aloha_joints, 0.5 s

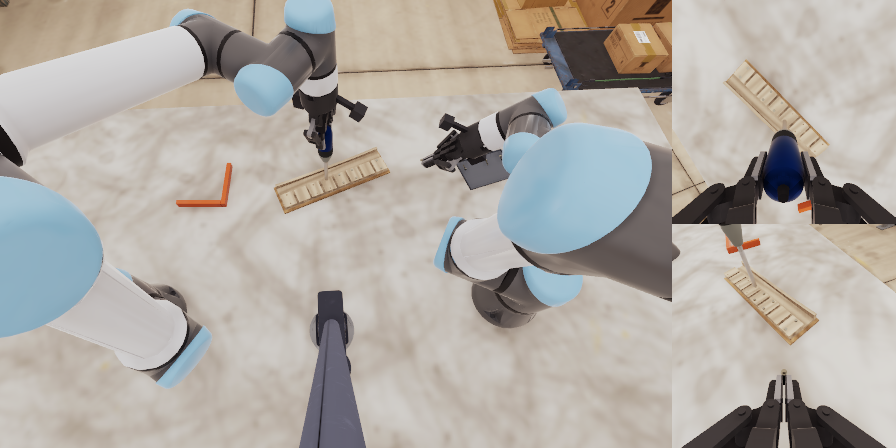R joints -27 -15 148 119 52 80, 397 -277 103, 13 63 -77, 94 -33 -12, 2. L joints 36 7 102 111 88 -78, 403 -4 217, -1 -4 -100, -92 40 -1, 36. Camera -101 -3 841, 41 -2 -91, -6 -100 0
[0.625, 0.123, 1.787, 1.931, 1.534, -1.358, 0.42, -0.478, -0.269, 2.577, 2.085, 0.911, 1.400, 0.02]

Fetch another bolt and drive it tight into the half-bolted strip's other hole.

[0.625, 0.118, 1.789, 1.928, 1.536, -1.359, 0.31, -0.301, -0.176, 2.559, 2.030, 0.717, 1.124, 0.01]
